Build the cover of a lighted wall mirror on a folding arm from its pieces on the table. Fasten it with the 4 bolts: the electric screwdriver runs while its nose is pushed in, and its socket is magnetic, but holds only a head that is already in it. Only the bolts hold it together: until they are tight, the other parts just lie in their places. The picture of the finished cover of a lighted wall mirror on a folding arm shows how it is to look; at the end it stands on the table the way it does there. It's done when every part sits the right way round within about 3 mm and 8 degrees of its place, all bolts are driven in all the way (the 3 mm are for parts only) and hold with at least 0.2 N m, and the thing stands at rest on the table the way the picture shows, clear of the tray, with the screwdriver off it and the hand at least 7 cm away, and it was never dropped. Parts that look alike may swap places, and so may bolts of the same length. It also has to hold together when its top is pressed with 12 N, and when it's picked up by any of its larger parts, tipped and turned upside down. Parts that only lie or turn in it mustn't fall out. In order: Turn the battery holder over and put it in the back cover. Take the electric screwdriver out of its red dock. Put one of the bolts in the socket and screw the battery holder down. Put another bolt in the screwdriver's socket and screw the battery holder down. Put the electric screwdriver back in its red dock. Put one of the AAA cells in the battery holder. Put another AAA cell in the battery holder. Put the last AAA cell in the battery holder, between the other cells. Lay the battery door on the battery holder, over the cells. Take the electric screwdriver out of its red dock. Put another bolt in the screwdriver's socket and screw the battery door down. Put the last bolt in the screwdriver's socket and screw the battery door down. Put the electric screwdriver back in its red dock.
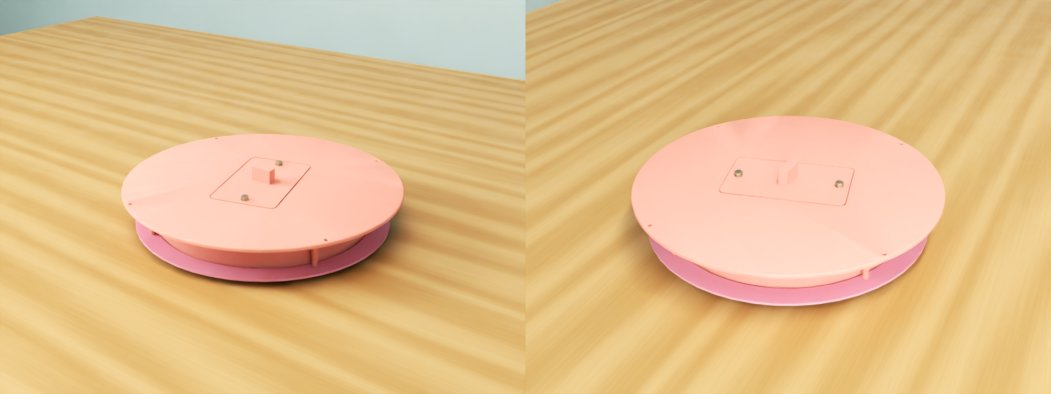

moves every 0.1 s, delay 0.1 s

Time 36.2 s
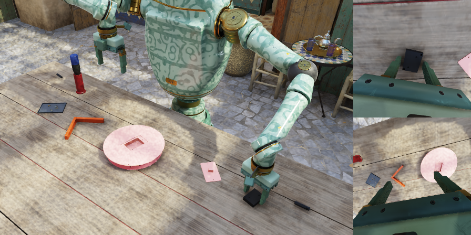C536 R438641514500600500582500443110e389581568 L565707416500600499435501576056e602621471

L501503500
hold
hold
L500499501500500500460
L500499501500500500460
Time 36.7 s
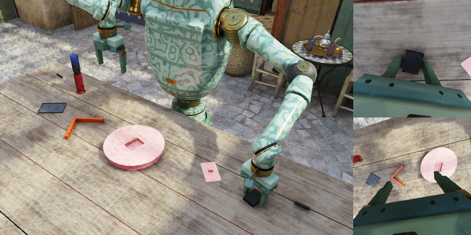C536 R438641514500600500582500443110e389581568 L566709416500600499435501576056e601622471

L500499500500500500460
L500500500500500500490
L500500500500500500490
L500499501500500500490
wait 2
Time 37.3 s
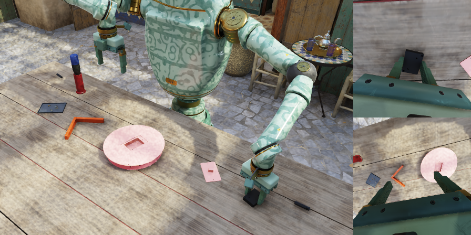C536 R438641514500600500582500443110e389581568 L566709416500600499435501576042e601621471

L500500500
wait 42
L500498500
L500493500
L501487501
L501485501
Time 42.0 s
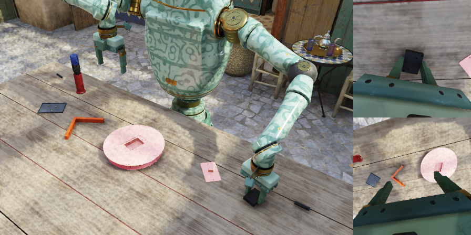C536 R438641514500600500582500443110e389581568 L566707416500600499435501576042e601621471

L500486500
L500492500
hold
hold
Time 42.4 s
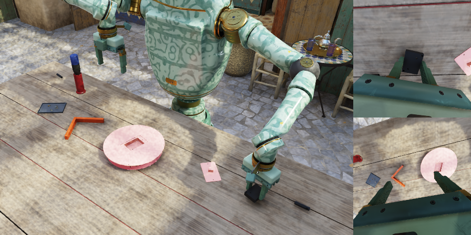C536 R438641514500600500582500443110e389581568 L566702416500600499435501576042e603619472

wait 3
R501500501500501499500
R503500502501503497500
R504501504501506495500
R506502506502510492500
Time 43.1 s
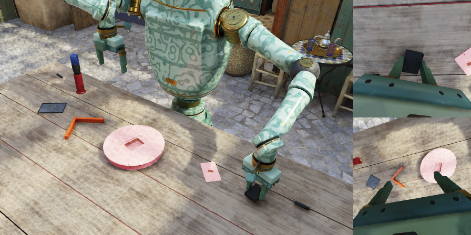C536 R439641514503600501580498441110e389582569 L566702416500600499435501576042e603619472

R509503507504513489500
R510503508505517486500
R511502509507520484500
R511500511509523482500e490528515
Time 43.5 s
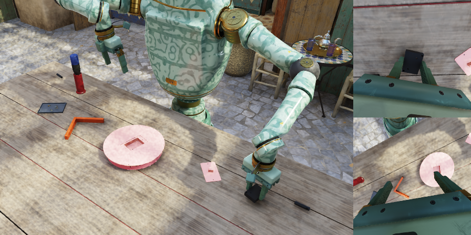C536 R443642518525597505561489421110e385590573 L566702416500600499435501576042e603619472

R511498512511526481500
R509497513514528480500e490533522
R507495513517530478500
R503493513520532477500e493534531
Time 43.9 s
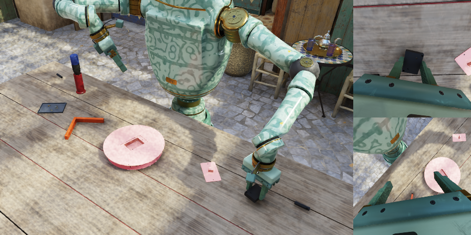C536 R446642523551586507526493404110e382600579 L566703416500600499435501576042e603619472

R499490514524534476500e495533535 L500498500
R495489515528535475500e497531539
R491488514531535475500e500527542
R486486514534535475500e503522545
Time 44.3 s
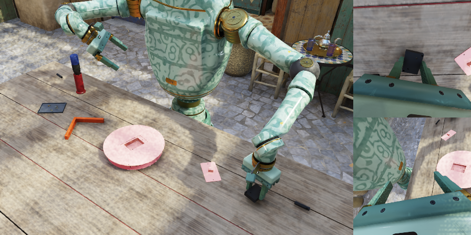C536 R445638529580560501478530407110e379614594 L566702416500600499435501576042e603619472

R481485515537533474500e506516547
R477486515540532473500e508510547
R473485515542531473500e510503548
R471485515543529473500e511496546
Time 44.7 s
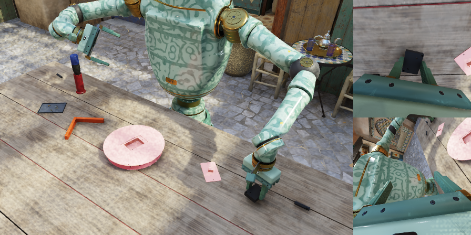C536 R437632536594531482465583458110e381621614 L566702416500600499435501576042e603619472

R470484515543526473500e511488542
R471484514543524472500e511481538
R472483511543521472500
R474482508543519472500
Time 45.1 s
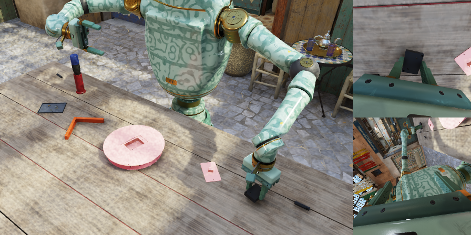C536 R423623543590511457506593536110e387613636 L566702416500600499435501576042e603619472

R477482505542517472500
R481482501541514471500e506465511
R485482495540512471500 Le500499499
R487487489545512467500
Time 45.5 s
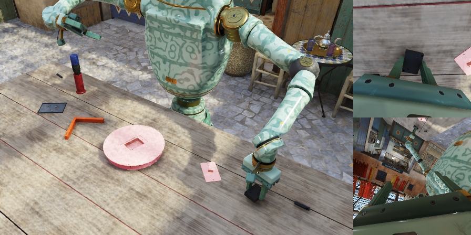C536 R416614544583507444541560569110e389601642 L566702416500600499435501576042e602618472

R493488481543510468500
R498486479537507472500
R504491478534505472500
R507494475533504473500e495473471
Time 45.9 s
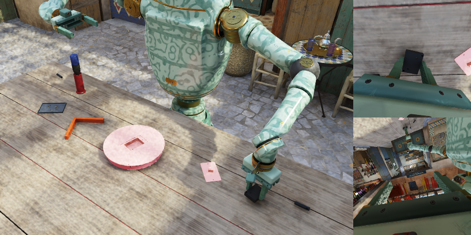C536 R413609535578508438562485577110e389585636 L566702416500600499435501576042e603618472

R510496471532503474500e495479469
R513498471531503475500e495485469
R516500472529502476500e495489469
R518501474526501477500e495493469
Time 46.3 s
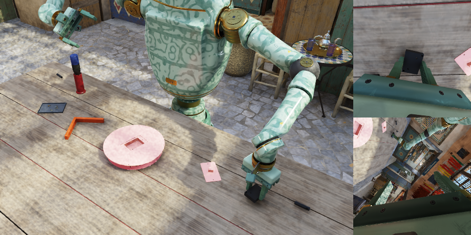C536 R418607522579507439548430553110e387575623 L566702416500600499435501576042e603618472

R519502476524500478500e495497471
R518503479521500480500e496500474
R517503482519500482500e497501477
R516503485517499485500e498502480
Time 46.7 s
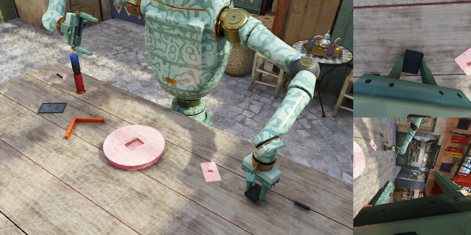C536 R426608511581503441521405524110e385572609 L566702416500600499435501576042e603618472

R514502487514499488500e498503483
R511502490511499490500
R508502493508500492500e499503490
R506502496505500495500
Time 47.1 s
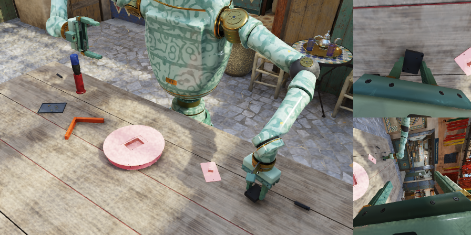C536 R432610505582501443503400504110e384573601 L566702416500600499435501576042e603618472

R503501499502500498500
hold
hold
hold
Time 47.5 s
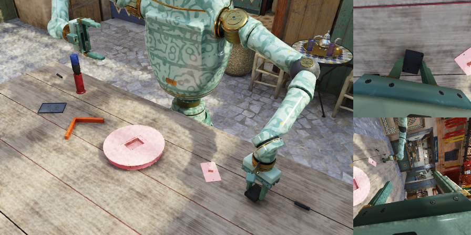C536 R433610505582500443500400501110e384574599 L566702416500600499435501576042e603619472

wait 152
R499499500
R497498500500501501500
R493498500500504502500
R488496501499506503500
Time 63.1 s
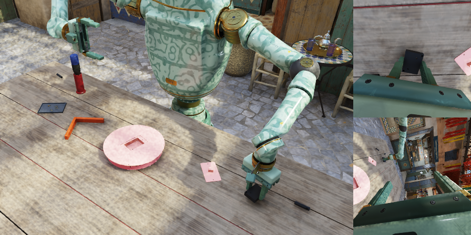C536 R432610504581501442501400501110e384573599 L566702416500600499435501576042e603619472

R482495501499507503500
R478494501498509504500e503494516
R474492502498512505500
R470490504498513505500e505494524
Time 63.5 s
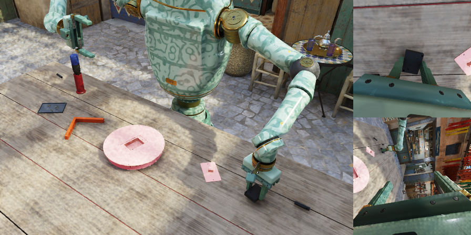C536 R423608505573503432507400502110e385572605 L566702416500600499435501576042e603619472

R466489506497515505500
R463488507497516505500e507497529
R462487509497517504500
R461486511497518503500e508502531
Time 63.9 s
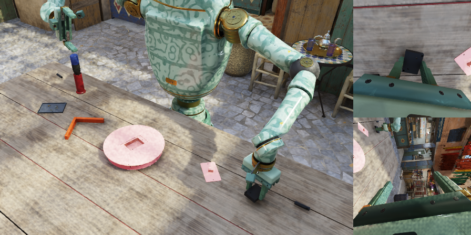C536 R408603507556505417515401504110e387570617 L566702416500600499435501576042e603619472

R460487514496518502500
R459488516496519501500
R461490517496519500500
R465492516497517498500
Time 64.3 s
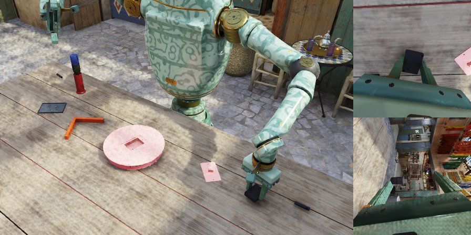C536 R390597514531501405518402505110e391573631 L566702416500600499435501576042e603618472

R469495515497516496500
R473498513497515495500e504525521
R478501510497513495500e501530518
R484504505498510494500e499531512
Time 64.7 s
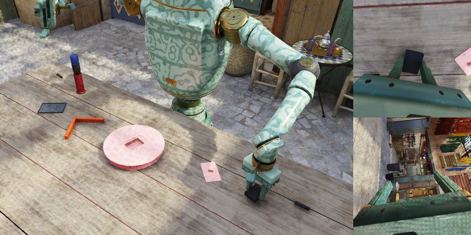C536 R377596520509496400514401505110e393582642 L566702416500600499435501576042e603619472

R491505500499508493500e497530507
R497507495500506493500e496530502
R504506491501503494500
R509508487502501494500
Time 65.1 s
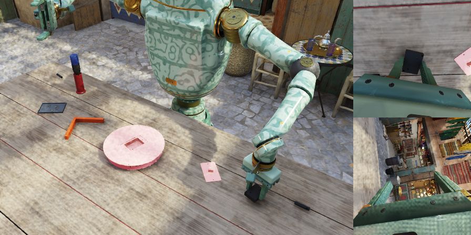C536 R374599519498495400505400505110e392595645 L566703416500600499435501576042e603618472

R514505484503499495500
R520505483504497496500e491519486
R523504482504496498500e491513484
R525504482505495499500e490508482 Le500501500
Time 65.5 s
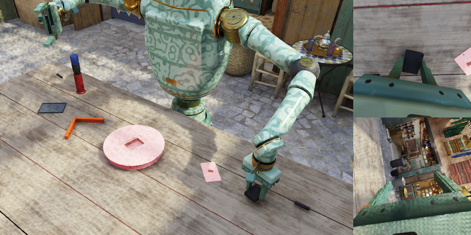C536 R381601512500500400498400500110e388604640 L566702416500600499435501576042e603618472

R527505482505494500500e490505481
R530502482506493501500
R529498485506494503500e492496482
R527502489506494503500
